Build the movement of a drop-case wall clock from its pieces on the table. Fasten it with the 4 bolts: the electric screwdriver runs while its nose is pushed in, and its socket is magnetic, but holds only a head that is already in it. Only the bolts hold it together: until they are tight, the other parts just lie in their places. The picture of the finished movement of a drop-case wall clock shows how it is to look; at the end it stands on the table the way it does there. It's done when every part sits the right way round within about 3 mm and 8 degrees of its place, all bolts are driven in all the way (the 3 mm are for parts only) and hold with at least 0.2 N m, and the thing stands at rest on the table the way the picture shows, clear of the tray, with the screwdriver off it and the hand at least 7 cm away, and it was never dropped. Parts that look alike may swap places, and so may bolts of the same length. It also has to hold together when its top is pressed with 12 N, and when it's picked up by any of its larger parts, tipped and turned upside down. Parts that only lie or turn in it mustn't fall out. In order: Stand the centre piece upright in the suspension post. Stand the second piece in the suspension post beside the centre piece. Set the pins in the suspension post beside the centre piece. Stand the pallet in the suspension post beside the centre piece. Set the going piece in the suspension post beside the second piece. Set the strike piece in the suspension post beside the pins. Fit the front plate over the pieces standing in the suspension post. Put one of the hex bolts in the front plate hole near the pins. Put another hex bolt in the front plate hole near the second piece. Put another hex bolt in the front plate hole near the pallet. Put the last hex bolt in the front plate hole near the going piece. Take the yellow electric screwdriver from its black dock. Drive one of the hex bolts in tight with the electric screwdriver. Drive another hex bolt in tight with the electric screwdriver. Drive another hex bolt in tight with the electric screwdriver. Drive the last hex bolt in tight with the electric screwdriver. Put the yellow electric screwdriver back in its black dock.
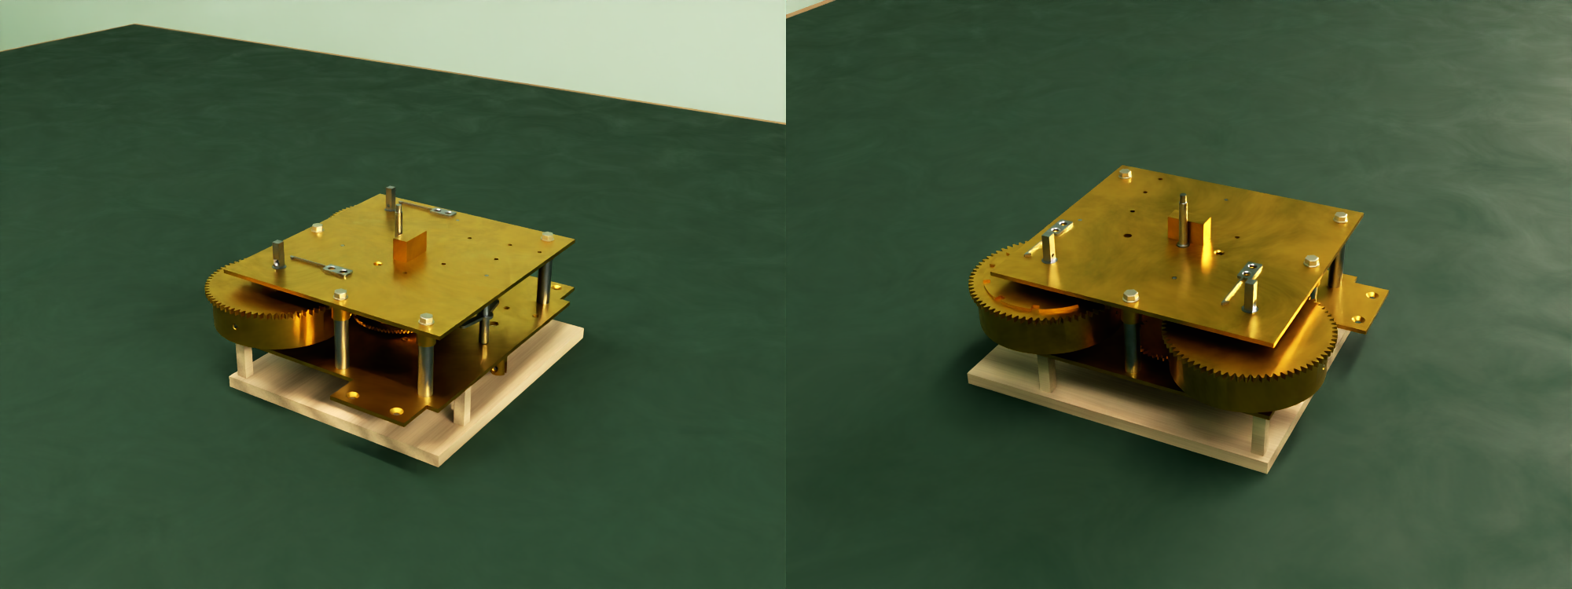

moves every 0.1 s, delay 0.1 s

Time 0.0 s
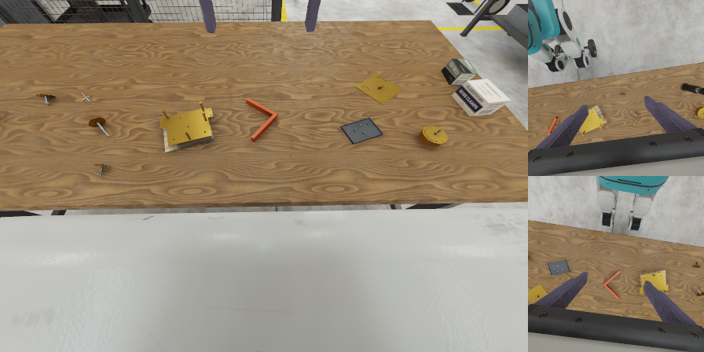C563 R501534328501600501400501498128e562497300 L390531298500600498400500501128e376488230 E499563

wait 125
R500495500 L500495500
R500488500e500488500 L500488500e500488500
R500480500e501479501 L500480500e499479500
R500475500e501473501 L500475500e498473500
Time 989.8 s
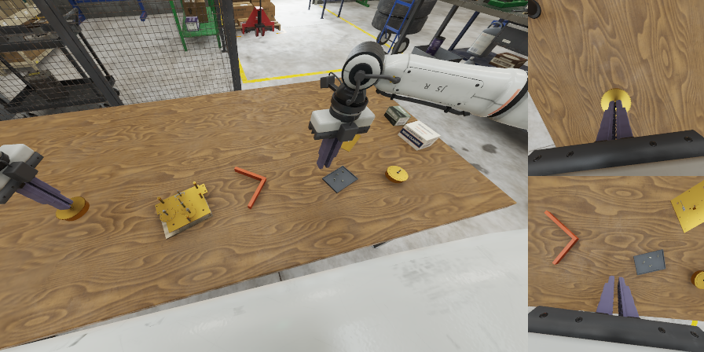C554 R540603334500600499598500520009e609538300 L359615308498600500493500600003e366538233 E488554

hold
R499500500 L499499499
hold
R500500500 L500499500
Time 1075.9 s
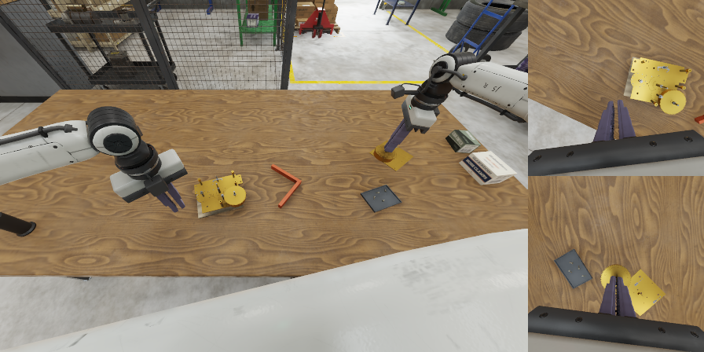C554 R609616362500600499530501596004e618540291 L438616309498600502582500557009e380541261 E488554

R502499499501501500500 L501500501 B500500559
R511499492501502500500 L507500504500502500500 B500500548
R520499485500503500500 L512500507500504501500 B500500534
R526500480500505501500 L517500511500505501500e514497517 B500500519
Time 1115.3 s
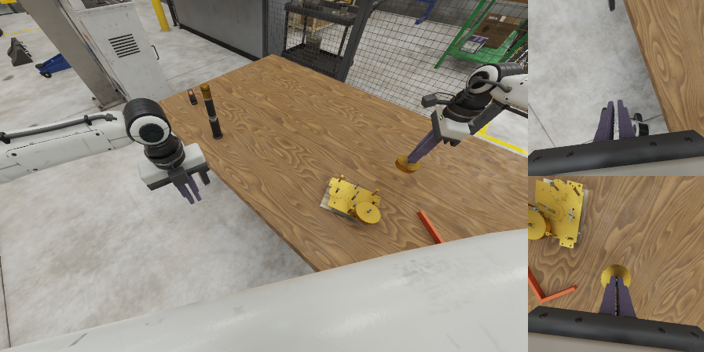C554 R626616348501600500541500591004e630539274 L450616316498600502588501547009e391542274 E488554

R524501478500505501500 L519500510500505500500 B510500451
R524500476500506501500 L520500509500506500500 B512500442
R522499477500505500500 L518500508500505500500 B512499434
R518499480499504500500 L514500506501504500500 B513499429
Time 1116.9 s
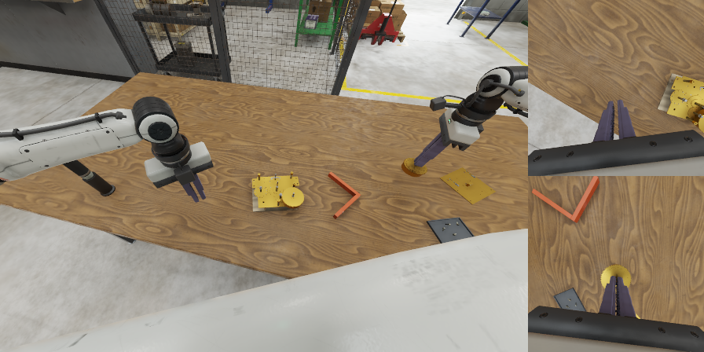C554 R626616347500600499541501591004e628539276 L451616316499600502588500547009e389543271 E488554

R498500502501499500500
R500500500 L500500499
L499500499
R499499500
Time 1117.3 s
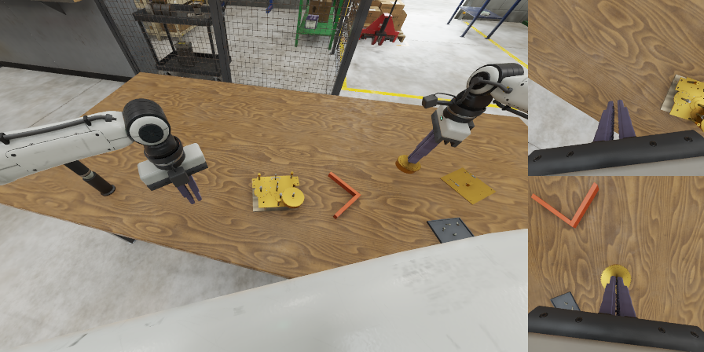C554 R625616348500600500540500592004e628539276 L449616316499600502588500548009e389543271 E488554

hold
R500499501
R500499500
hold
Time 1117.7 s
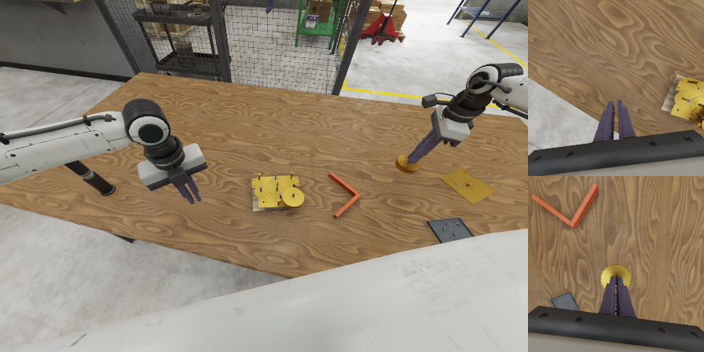C554 R625616349500600500540500592004e628540277 L449616316498600502588500548009e389543271 E488554

hold
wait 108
R499498500 L499499500
R495495499 L498495500500502500500
R490492498500499500500 L495489501500504500540
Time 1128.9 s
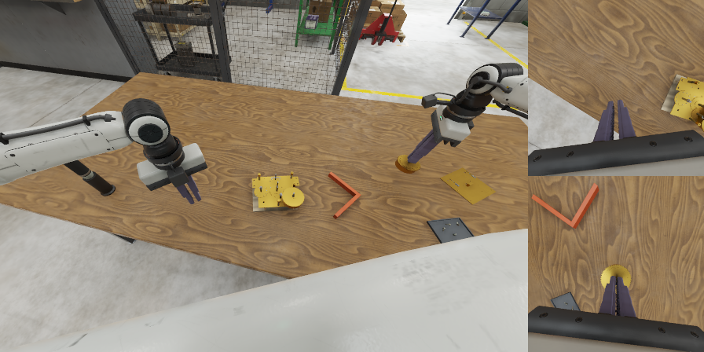C554 R624616348500600500540500592004e628539276 L449616316498600502589500546009e388542271 E488554

R484487496500498500500 L492483503500507500540
R477482494500497500500 L489477505500510500540
R468475493500496500500 L486469506500512500540
R462471492500496501500 L484466506500513500540
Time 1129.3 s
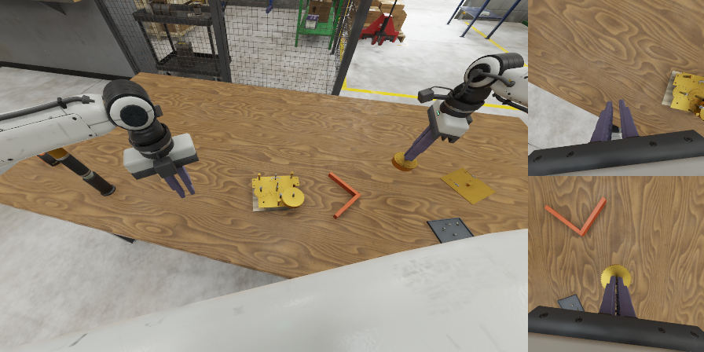C554 R614608346501600500536500593004e629538275 L444605318499600502594500534037e386538269 E488554

R458471490500496501500 L485470507500512500540
R456474489500495501500 L488477507500510500540
R455479488500495500500 L492483504500506500540
R454484487500495500500 L494489501500504500536
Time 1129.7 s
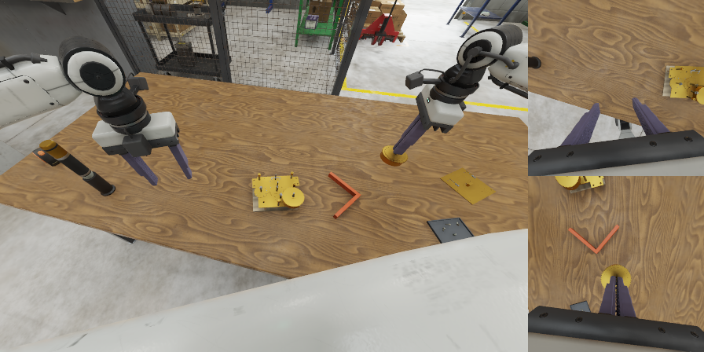C554 R595597341501600501529499596004e628536276 L440595320500600503598500519093e385533267 E488554

R453489487500495501500 L497495501
R451493487500495501500
R450498488500494500500e489499518
R449501488500494500500
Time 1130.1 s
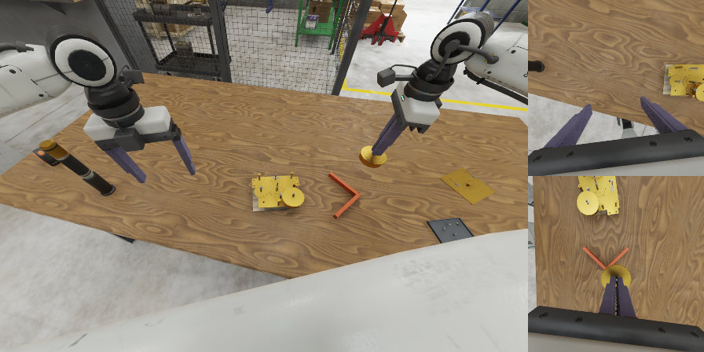C554 R574595336501600502521498598004e624537282 L439594321500600503598500517110e384533267 E488554

R448500488500495501500
R449500488500495501500
R450500489501494501500
R450501489501494500500e475500526
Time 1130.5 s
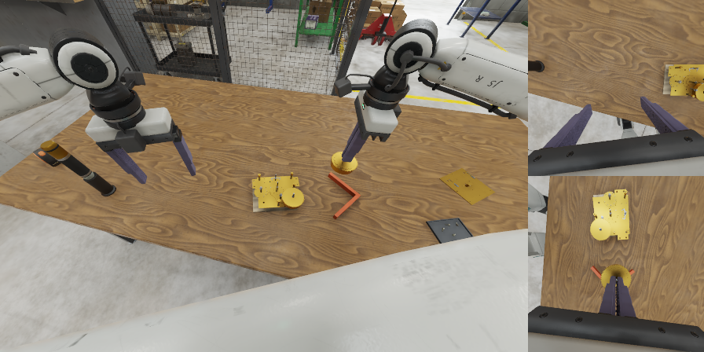C554 R552596331500600502513498599004e616539293 L439594321499600503598500517110e384533267 E488554

R451502488500495500500
R452505488500495501500
R454509488500495501500
R455513487501495500500
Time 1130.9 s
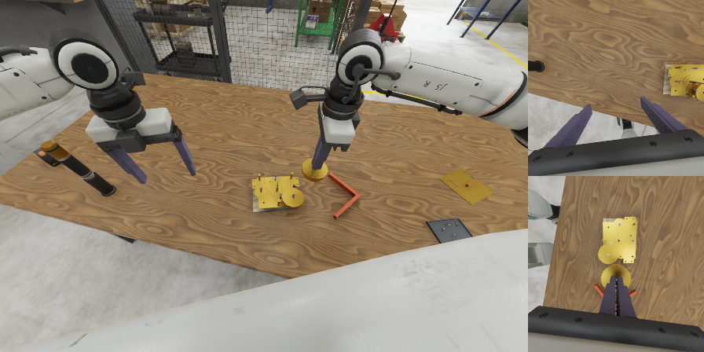C554 R531598326500600503506497600004e602540304 L439594321499600503598500517110e384533267 E488554

R455518486501495500500
R457522487500495501500e466509516
R459524489500495501500
R463524490501495501500
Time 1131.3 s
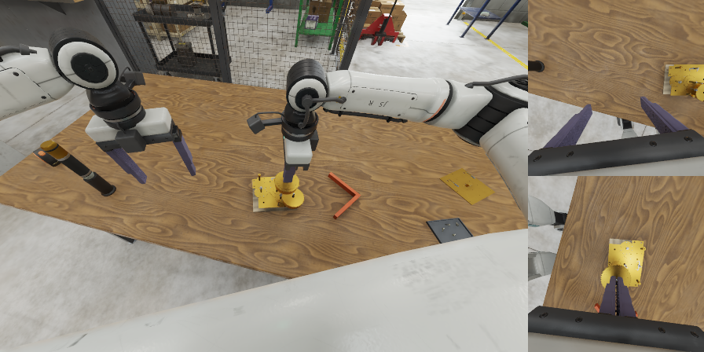C554 R513607320500600503498497600004e587544312 L439594321499600503598500517110e384533267 E488554

R468523491501496500500
R475522493500497500500
R483521495
R490519497500499501500
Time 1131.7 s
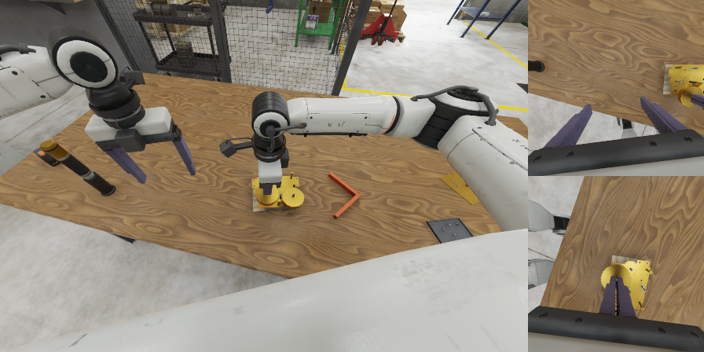C554 R501618317500600504493496600004e576550314 L439594321499600503598500517110e385533267 E488554

R495515499
R498511500
R500507500
R500504500
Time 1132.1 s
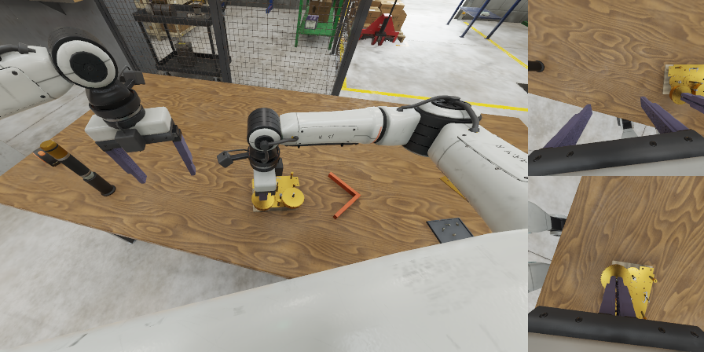C554 R500623317500600504493496600004e575553313 L439594321499600503598500517110e384533267 E488554

hold
R500500500
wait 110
R500499501
R501500502
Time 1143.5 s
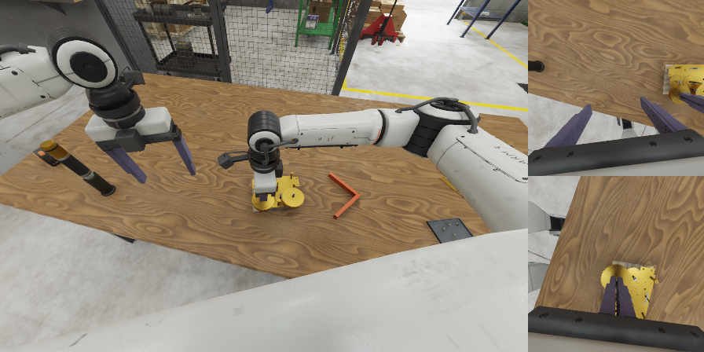C554 R500624317500600504493496600004e575553313 L439594321499600503598500517110e384533267 E488554

R501501503
R501501504501499500500
R501501503
R500501502
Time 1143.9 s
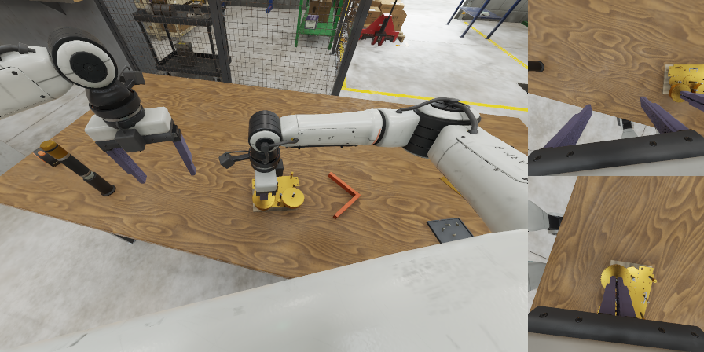C554 R501625318500600505492495600004e575553313 L439594321499600503598500517110e384533267 E488554

R500502501
hold
R500501499
hold
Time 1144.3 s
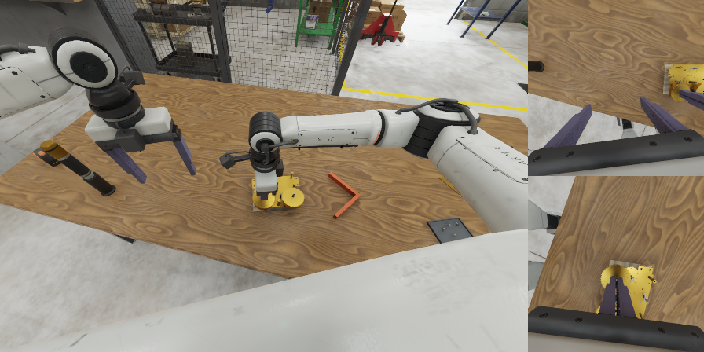C554 R501625319500600505492495600004e575553313 L439594321499600503598500517110e384533267 E488554

hold
R500500500
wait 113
R500499500499500500500
R500499501498500500500
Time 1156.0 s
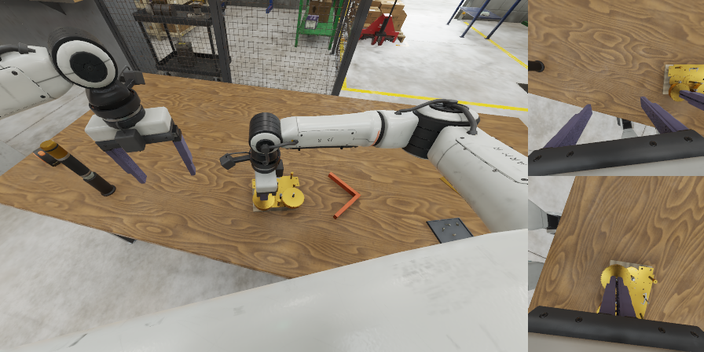C554 R501626318500600504492496600004e575553313 L439594321499600503598500517110e384533267 E488554

R500499501497500499500
hold
R499501500498500500515
R499501501499500500506
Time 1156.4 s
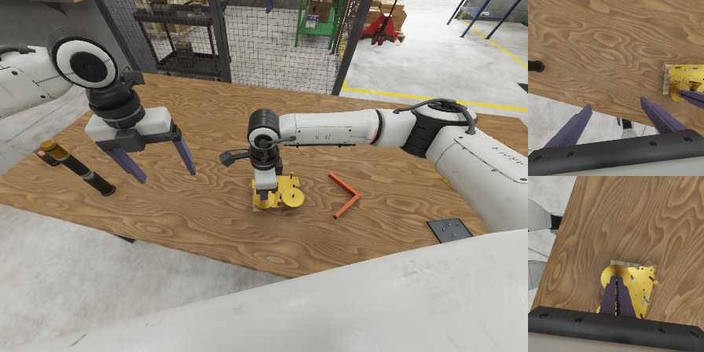C554 R501626319501600501492499600004e574554313 L439594321500600503598500518110e384533267 E488554

hold
hold
hold
hold
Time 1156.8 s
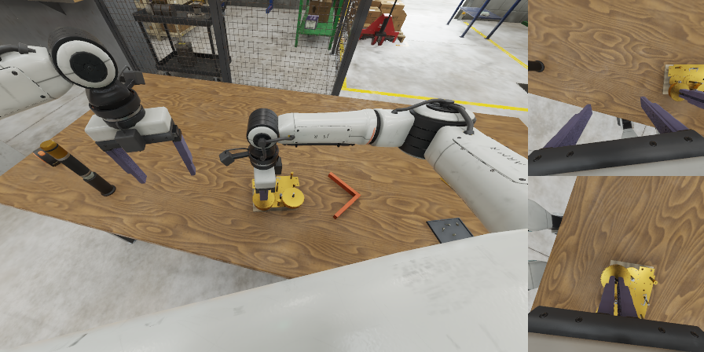C554 R500626319501600500492500600009e574554313 L439594321499600503598500517110e384533267 E488554

hold
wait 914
R500498500
R501495500
R500491500
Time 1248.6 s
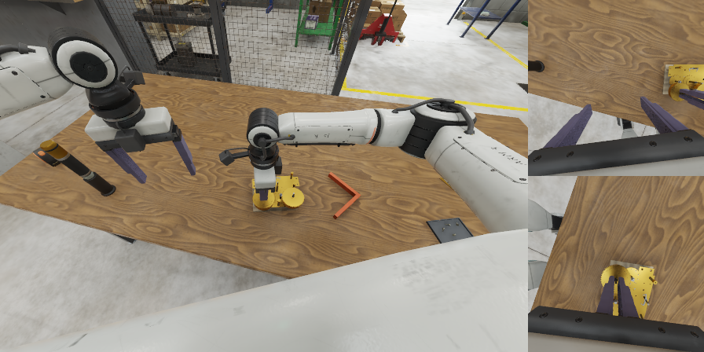C554 R500625319501600500492500600009e574553313 L439594321500600503598500517110e384533267 E488554

R500488500
R500486500
R500485501
R500486501
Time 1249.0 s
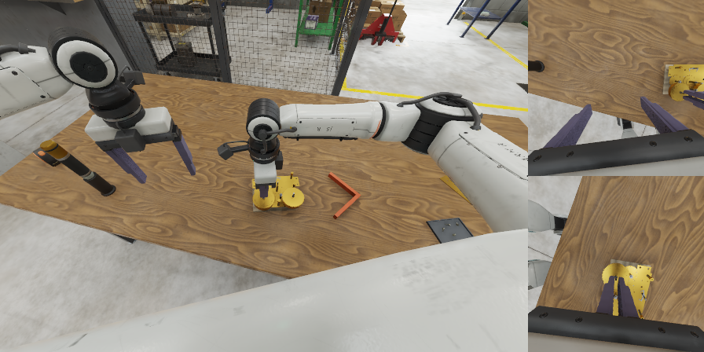C554 R500619319501600500492500600009e574550314 L439594321499600503598500517110e384533267 E488554

R500489500
R501493499
hold
hold
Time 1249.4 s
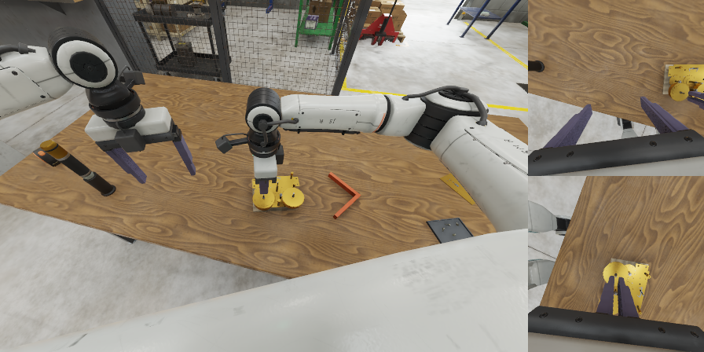C554 R501616319501600500492500600009e575549314 L439594321499600503598500517110e384533267 E488554

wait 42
B500500501
R498500500 L498500498500499500500 B499500507
R493500500500498500500 L494500496500498500500 B497500517
R487500499500497500500 L488500492500497500500 B495500529
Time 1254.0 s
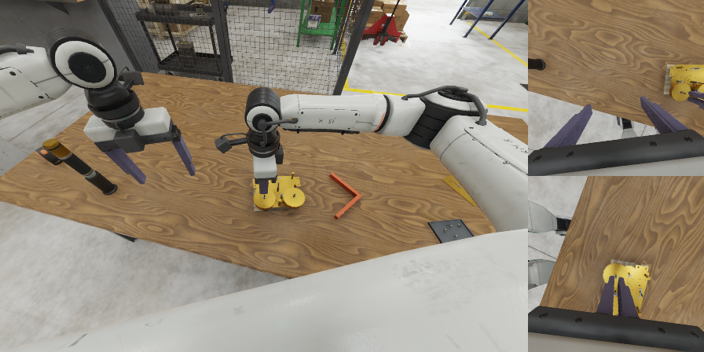C554 R499616319501600500491500600009e573549314 L438594320499600503598500519110e383533266 E488554

R484499498500496500500 L484500489500496500500 B493500539
R483499498500495500500 L483500489500496500500 B492500548
R484500498500495500500 L485500489500496500500 B491499556
R485500499500496500500 L487500490500496500500 B490499564
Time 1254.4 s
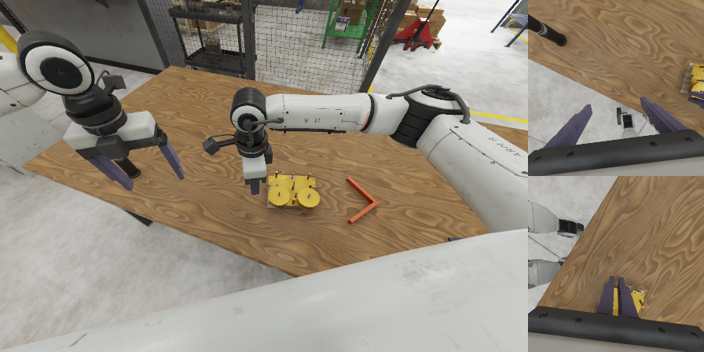C554 R492616318501600499484501599009e566549315 L431594315499600503597500525110e379533260 E488554

R487500499501497500500 L488500490500496500500 B489499570
R488500498501497500500 L489500491500497500500 B488499574
R490500498 L491500493499498500500 B487499576
R494499498500498500500 L494500495499498500500 B487499578
